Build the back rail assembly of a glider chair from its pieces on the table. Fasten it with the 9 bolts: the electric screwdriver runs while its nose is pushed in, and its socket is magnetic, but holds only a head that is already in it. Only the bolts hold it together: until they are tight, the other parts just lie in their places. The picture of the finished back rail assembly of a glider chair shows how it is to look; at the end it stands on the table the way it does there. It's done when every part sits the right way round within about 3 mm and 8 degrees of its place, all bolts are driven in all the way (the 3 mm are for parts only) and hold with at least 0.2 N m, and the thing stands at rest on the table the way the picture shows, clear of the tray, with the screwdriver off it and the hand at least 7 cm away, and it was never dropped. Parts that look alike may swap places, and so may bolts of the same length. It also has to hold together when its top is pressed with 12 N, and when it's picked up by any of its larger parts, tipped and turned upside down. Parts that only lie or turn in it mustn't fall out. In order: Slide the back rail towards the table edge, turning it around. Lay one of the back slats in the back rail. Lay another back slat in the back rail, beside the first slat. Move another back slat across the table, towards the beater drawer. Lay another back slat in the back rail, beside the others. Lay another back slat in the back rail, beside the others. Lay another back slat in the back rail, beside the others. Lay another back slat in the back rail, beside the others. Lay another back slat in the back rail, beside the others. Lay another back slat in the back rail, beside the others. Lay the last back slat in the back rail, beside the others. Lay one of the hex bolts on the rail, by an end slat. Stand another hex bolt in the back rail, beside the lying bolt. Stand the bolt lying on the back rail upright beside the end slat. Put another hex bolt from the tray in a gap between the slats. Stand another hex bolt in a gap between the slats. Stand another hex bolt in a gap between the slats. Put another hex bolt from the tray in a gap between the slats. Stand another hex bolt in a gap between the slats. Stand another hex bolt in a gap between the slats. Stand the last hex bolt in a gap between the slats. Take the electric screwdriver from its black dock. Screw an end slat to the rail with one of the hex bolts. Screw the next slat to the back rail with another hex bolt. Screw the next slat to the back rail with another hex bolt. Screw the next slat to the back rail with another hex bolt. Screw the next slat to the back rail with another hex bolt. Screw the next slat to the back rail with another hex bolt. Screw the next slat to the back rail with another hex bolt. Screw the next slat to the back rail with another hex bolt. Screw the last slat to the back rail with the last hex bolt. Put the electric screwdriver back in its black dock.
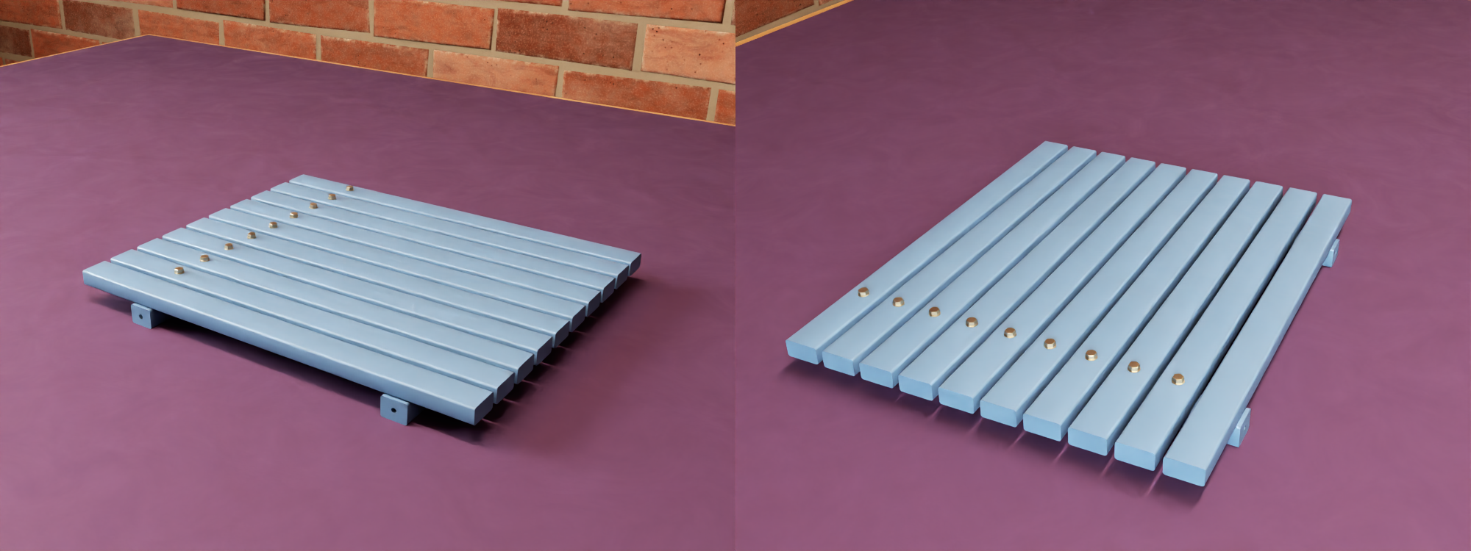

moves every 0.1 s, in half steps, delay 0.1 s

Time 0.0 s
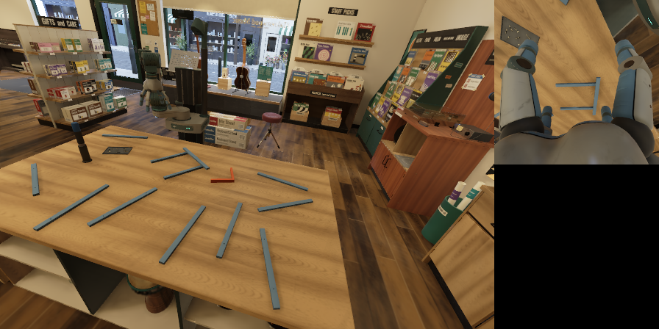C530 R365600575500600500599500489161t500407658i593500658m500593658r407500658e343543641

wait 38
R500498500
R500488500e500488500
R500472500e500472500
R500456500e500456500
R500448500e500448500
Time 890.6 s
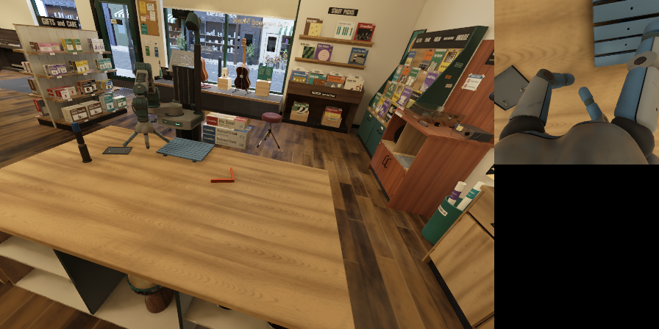C530 R352656544500600500535500406018t500482658i624500638m500519658r376500638e338556606

R397502491500536502500
R397502491500536500500
R397500491500536500500
R399500493500534500500e453512504
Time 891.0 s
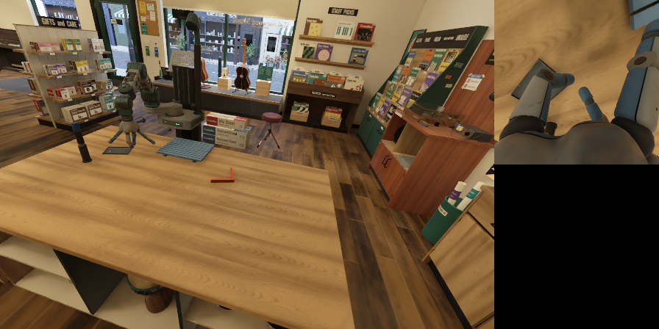C530 R332656543500600500512500401018t500482658i624500638m500519658r376500638e330557606

R400500497499534502500
R399498499499536502500
R399498499500536500500
R402502503500534500500
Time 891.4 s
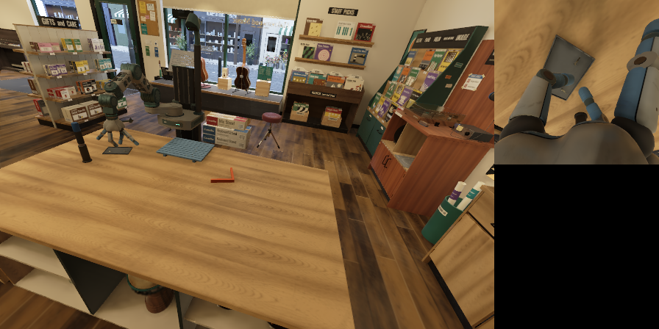C530 R310656542500600500486500401018t500482658i624500638m500519658r376500638e320559607

R408504505500532500500
R427512504500526500500
R447518501500518502500
R471522501500510502500
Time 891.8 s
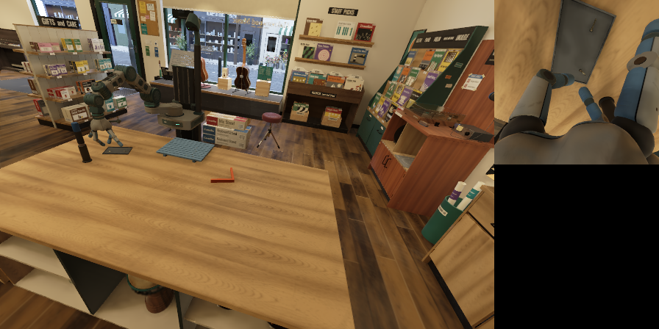C530 R292658543500600501464501407018t500482658i624500638m500519658r376500638e310563605

R490518501
R498510500
hold
hold
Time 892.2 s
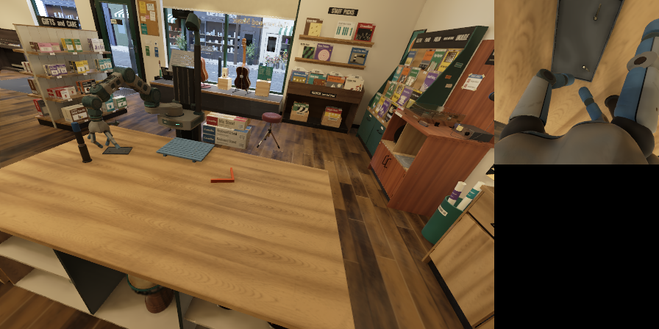C530 R290660543500600501462500407018t500482658i624500638m500519658r376500638e310564605

hold
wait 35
R505504497502498500500
R513508495504498499500
R525516492507498496500e503520481
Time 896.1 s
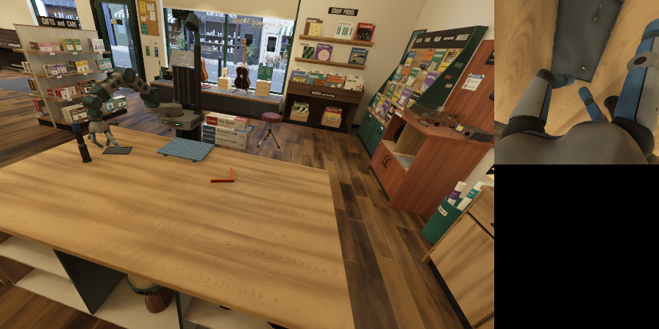C530 R291661543500600501463501407018t500482658i624500638m500519658r376500638e310564604

R532520490511496495500
R527522491511496495500
R517520494
R506516499502500500500
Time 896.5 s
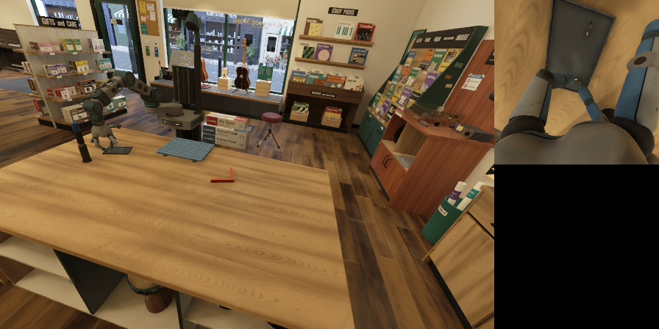C530 R297666541503600509465509407018t500482658i624500638m500519658r376500638e312570598

R500510502
R500506500
R500502500
hold
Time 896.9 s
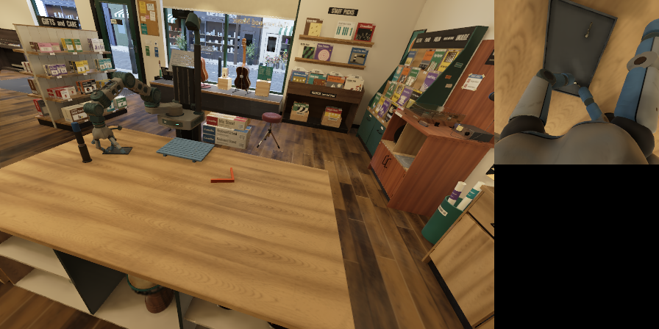C530 R297667541503600509465509407018t500482658i624500638m500519658r376500638e312571598

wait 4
R500502500
R500504500
R500506500
hold
hold
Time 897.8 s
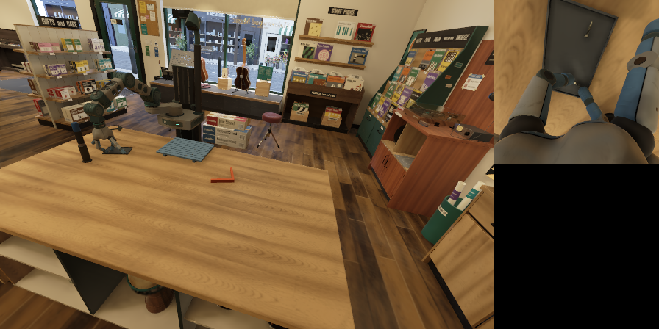C530 R297668541503600509465509407017t500482658i624500638m500517657r376500638e312571597

R500502500
Rm500502501
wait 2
Rm500503502
hold
Rt500505500m500497501
Rm500496501
Rt500505500m500496500
Rt500503498m500496498
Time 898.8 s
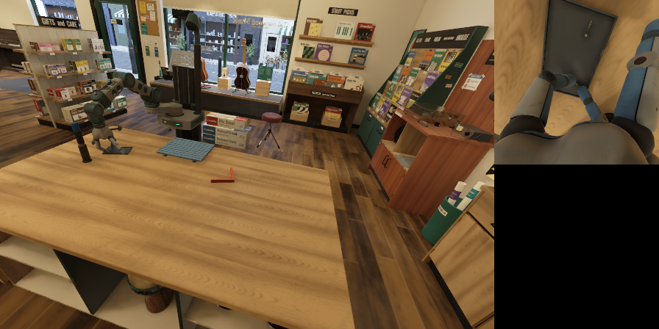C530 R297668541503600508465509407009t500486658i624500638m500514657r376500638e312571598

Rt500505497i498500502m500493496r503500502
Ri495500504r505500504
Rt500504498i494500505m500494497r507500506
Rt500503499i494500505m500493497r507500505
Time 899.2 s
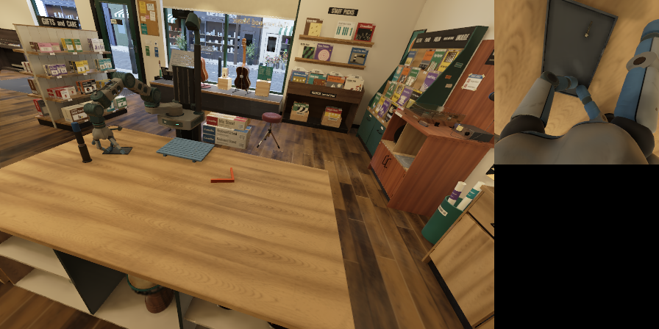C530 R297668541503600509465509407003t500490655i621500641m500511656r380500641e312571597

Rt500504498i493500505m500492496r507500505
Ri493500505m500491495r507500505
Rt500505497i493500505m500490494r507500505
Rt500506497i493500505m500489494r507500505
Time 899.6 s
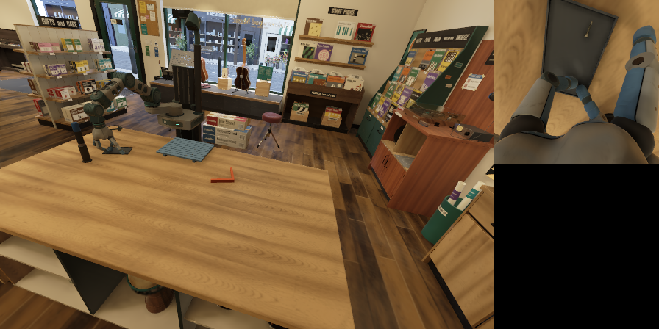C530 R297668541503600509465509407003t500490655i613500647m500511656r388500647e312571597

Ri493500505r507500504
Ri493500504r507500504
Rr507500504
Rr507500504
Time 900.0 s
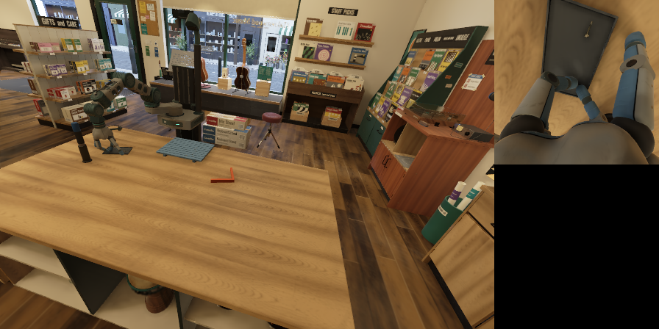C530 R297668541503600509465509407003t500490655i604500653m500511656r396500653e312571597

Ri496500502
Ri495500502
hold
Ri497500501
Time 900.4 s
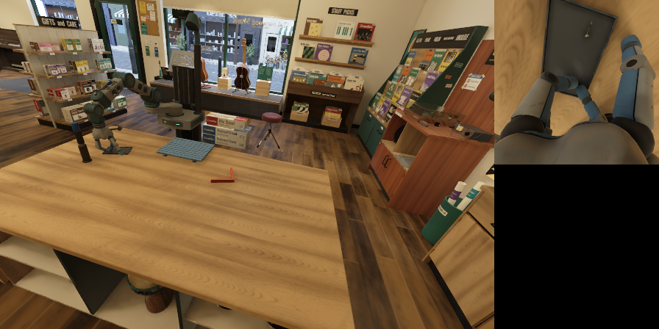C530 R297668541503600509465509407003t500490655i599500655m500511656r402500656e312571597

hold
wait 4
R500500500
R500496500
R500488500
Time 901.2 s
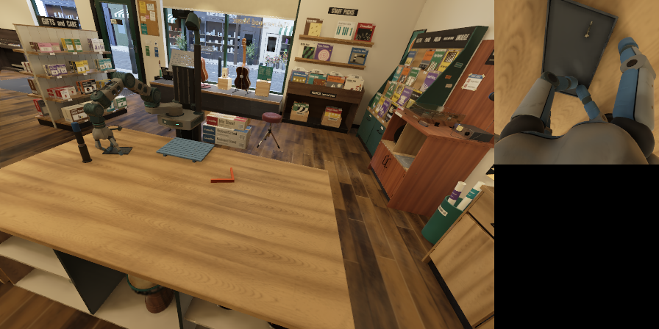C530 R297668541503600509465509407003t500490656i597500655m500511656r402500656e312571597

R500478502
R504466501500498500500
R513458501500494500500
R535460499500488498500
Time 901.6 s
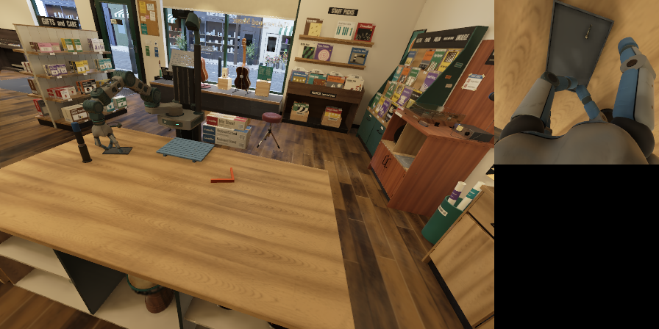C530 R298661541503600508467509406003t500490656i597500655m500511656r402500656e313567599

R561470503500480498500
R582482506500472498500
R599490506498466499500
R606494504498464499500e544484509
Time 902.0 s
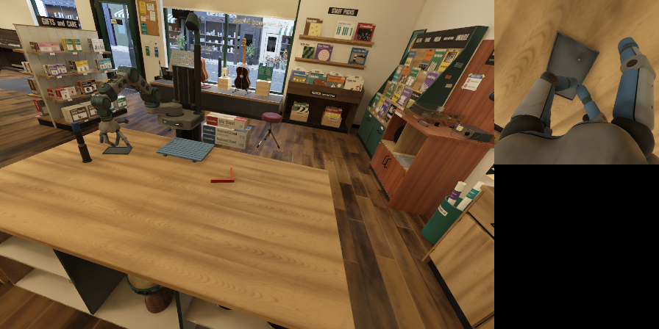C530 R314656542502600508486508401003t500490656i597500655m500511656r402500656e320562602

R608496503497462497500
R605498508497462497500
R604500513497464497500
R603498517498464499500
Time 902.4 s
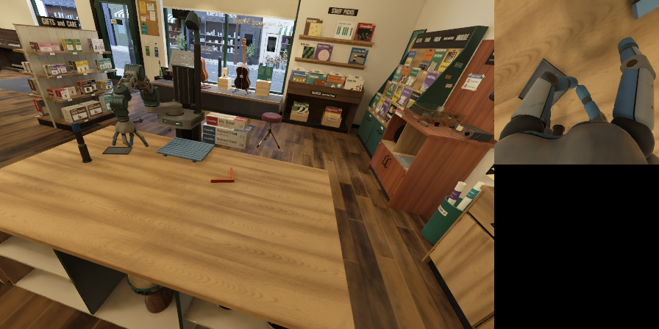C530 R337656543502600506514506401003t500490656i597500655m500511656r402500656e330559604

R602498519498464499500
R604498519500464498500
R606498518500462498500
R604500521498462499500
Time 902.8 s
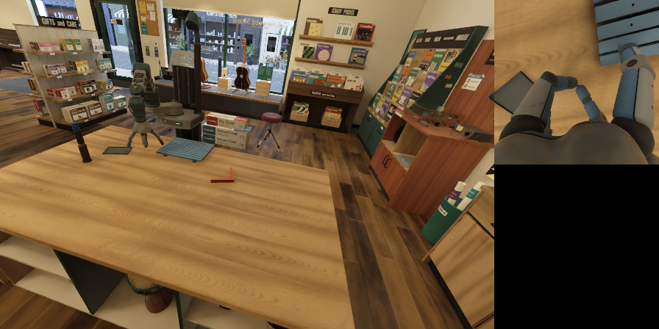C530 R360656547501600505540504409003t500490656i597500655m500511656r402500656e341556605

R602500526498462499500e546502511
R600500528498462499500
R598498529498464499500
R601496530498464499500
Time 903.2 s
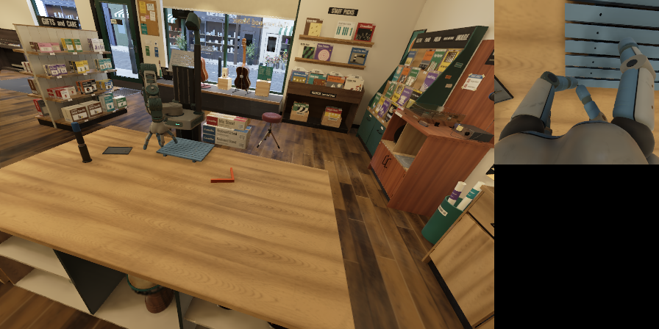C530 R381655553501600503564502423003t500490656i597500655m500511656r402500656e351556607

R599498532498462499500
R597498533498462499500
R596500537498462499500
R595500542498460499500
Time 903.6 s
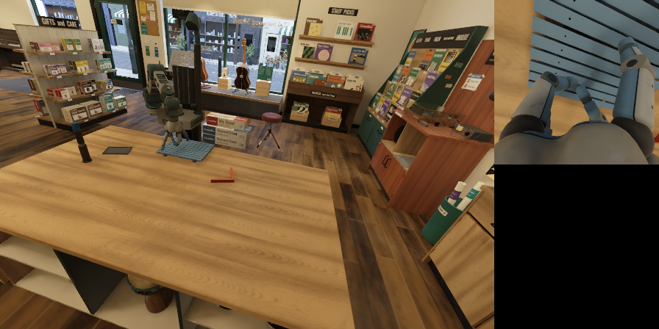C530 R402655560501600502583500444002t500490656i597500655m500511656r402500656e362556609

R594500544498460500500
R590502543498464500500
R583504541498466500500
R564506531500474500500
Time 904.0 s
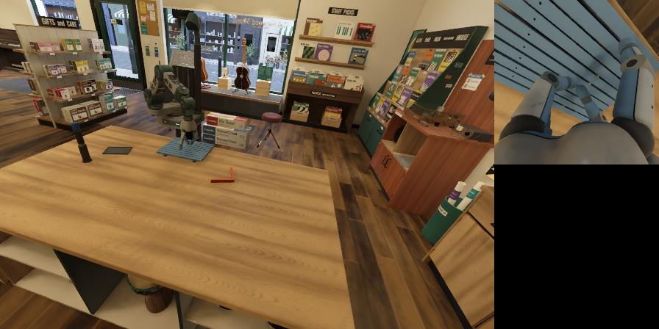C530 R422656569500600500595500470002t500490656i597500655m500511656r402500656e373557611

R542508518500484500500
R520506507500492498500
hold
hold
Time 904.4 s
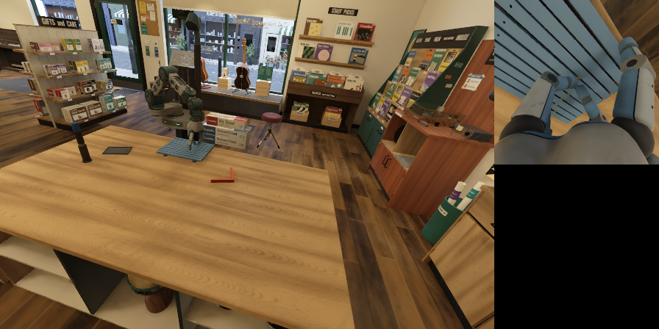C530 R428657572500600500597500477002t500490656i597500655m500511656r402500656e377558611

hold
hold
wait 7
R501504506
R506508515
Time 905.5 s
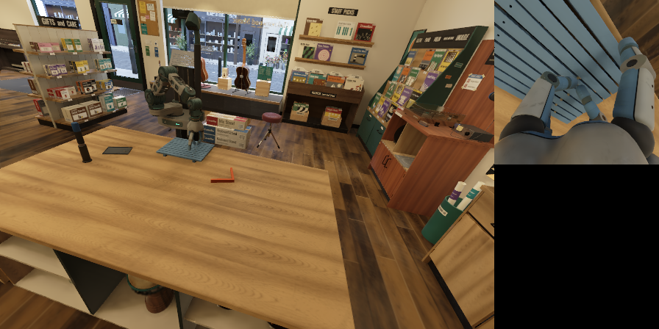C530 R428657572500600500597500477002t500490656i597500655m500511656r402500656e377558611

R510512524e505508511
R512514530
R509516527500500502500
R507514519
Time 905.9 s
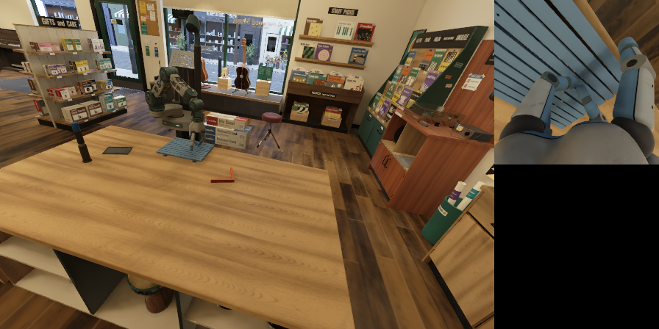C530 R430660577500600500597500477002t500490656i597500655m500511656r402500656e378559614

R504514507
R502508501
R500504500
hold
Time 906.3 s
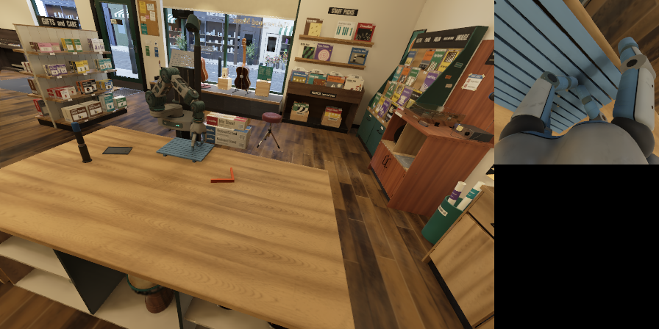C530 R430662578500600500597500477002t500490656i597500655m500511656r402500656e380560613

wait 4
Rt500506497
Rt500503498i506500497m500493496r495500497
Rt500497500i514500492m500501499r485500492
Rt500493501i520500488m500507501r479500486
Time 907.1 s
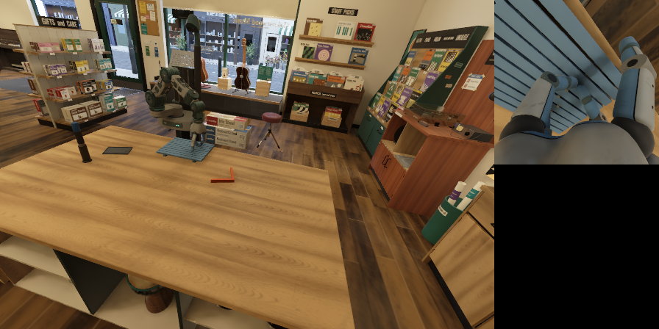C530 R430662578500600500597500477003t500489656i600500654m500511656r400500655e379560613

Rt500492502i516500489m500508502r482500487
Rt500495502i512500491r487500490
Ri509500493
Rr496500496
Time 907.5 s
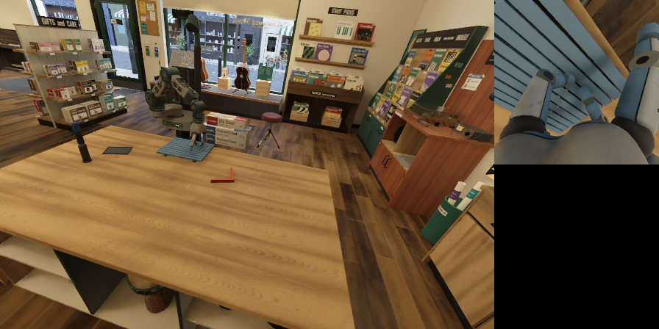C530 R430662578500600500597500477017t500482658i621500641m500518657r378500640e379560613

hold
R500496500
R500494500
R500488500
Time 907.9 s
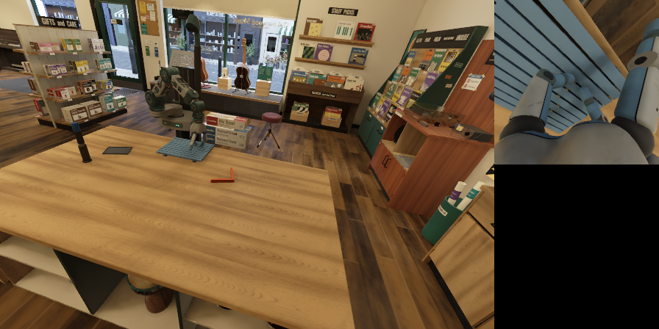C530 R430662578500600500597500477018t500482658i624500638m500518657r376500638e379559614

R500482498
R495480487
R489484474
R485488467
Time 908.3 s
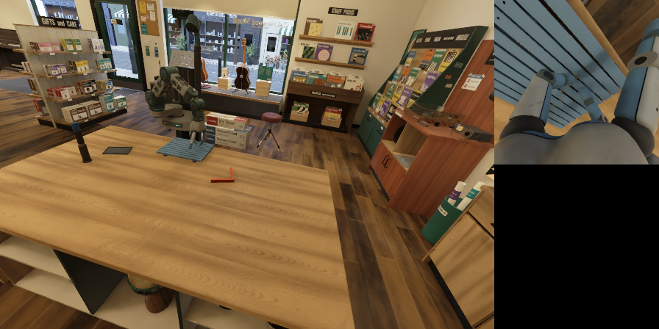C530 R429658576500600500597500477018t500482658i624500638m500518657r376500638e378558613

R486492469
R489496480
hold
hold
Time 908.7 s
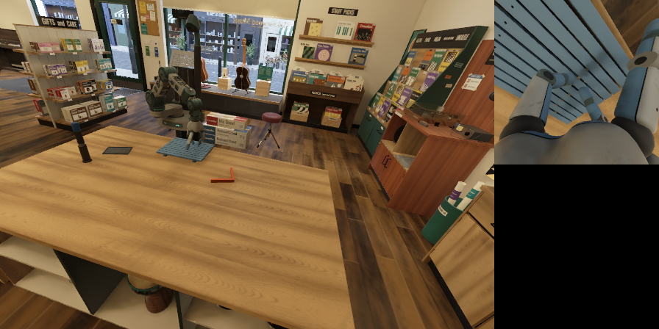C530 R427657571500600500597500477018t500482658i624500638m500518657r376500638e377559611

R500500500
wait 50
R495500497
R483498492500498500500
R464498482500496500500
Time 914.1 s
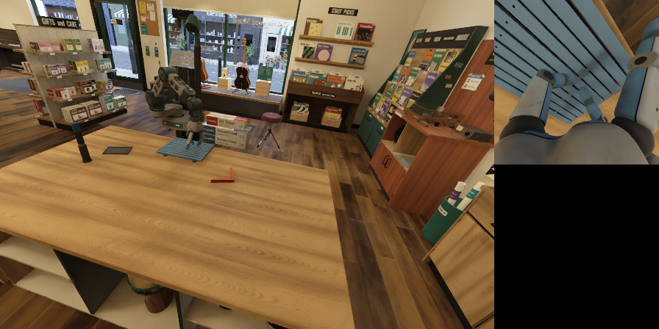C530 R426657570500600500597500478018t500482658i624500638m500518657r376500638e376558611

R439498470500494500500
R420496461500492500500
R407496458500490500500
R401500459500490500500
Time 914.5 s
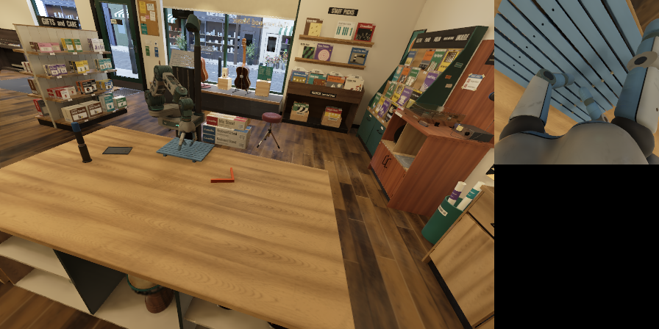C530 R412656564500600500598500483018t500482658i624500638m500518657r376500638e370557610

R402502457500490500500
R402502457500490500500
R401500459500490500500
R398500464498492500500
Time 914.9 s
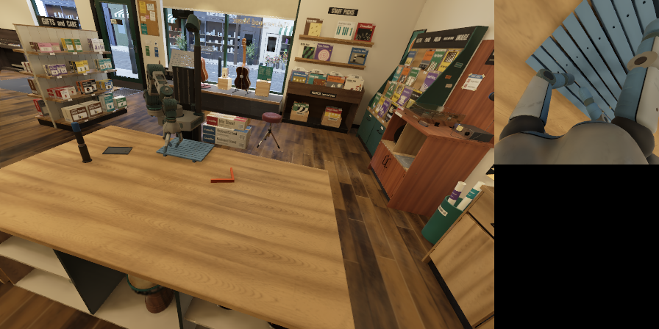C530 R391657555500600500600500490018t500482658i624500638m500518657r376500638e358556608

R398500466498492500500
R401498468500490502500
R400498472500490502500e451510496
R398498474500492500500
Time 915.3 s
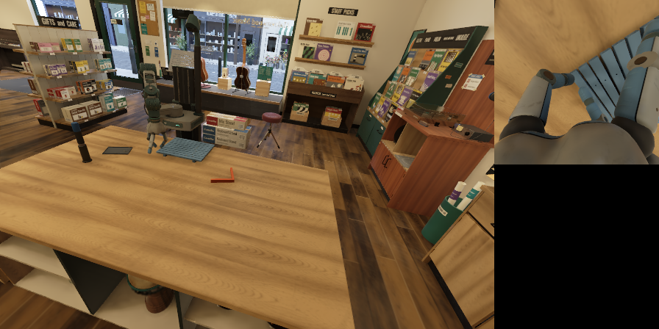C530 R367656547500600500600500499018t500482658i624500638m500518657r376500638e345557607

R395498477500492500500
R395500477500490500500
R396502479498490500500
R396502481498492500500
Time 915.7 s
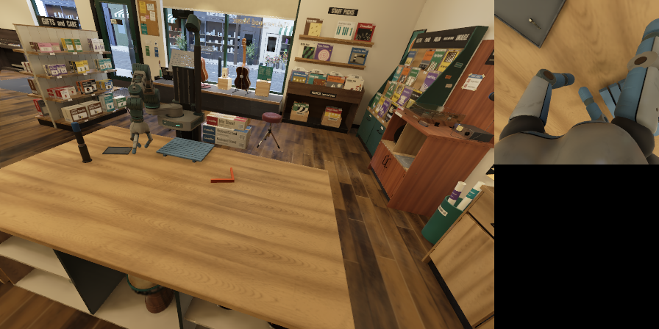C530 R347656543500600500600500505018t500482658i624500638m500518657r376500638e337558606

R399500483499492502500
R408504486500492502500
R425510490500494500500
R449518494500496500500
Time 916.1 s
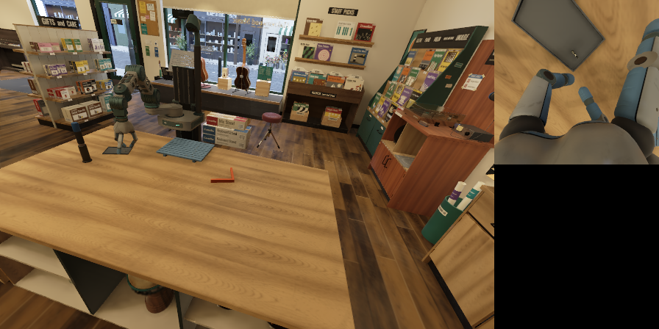C530 R325657540500600500599500511018t500482658i624500638m500518657r376500638e325561605

R474520496
R492516500
R498508500
hold
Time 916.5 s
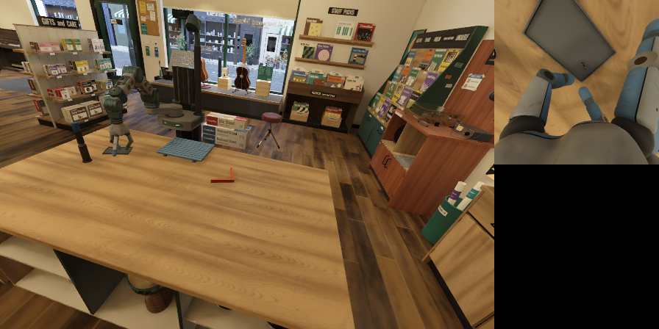C530 R321661539500600500599500512018t500482658i624500638m500518657r376500638e324563603

hold
R502500500
hold
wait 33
R497502505499502502500
